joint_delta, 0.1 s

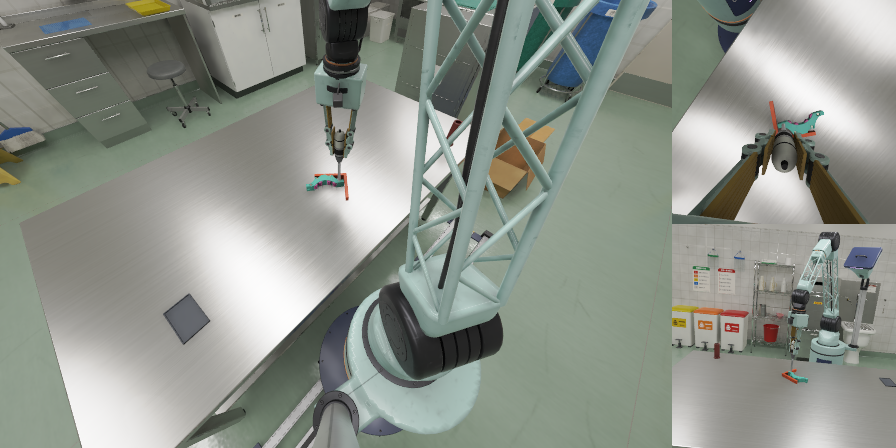R joints 15 19 126 0 34 30, 581 -154 185, 4 -2 -100, 71 71 1, 34. Torso joints 8. Base. Head -30 56. Camera 41 174 666, 48 -28 -83, -50 -86 0

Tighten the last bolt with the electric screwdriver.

R500502502500495500466 B500500500
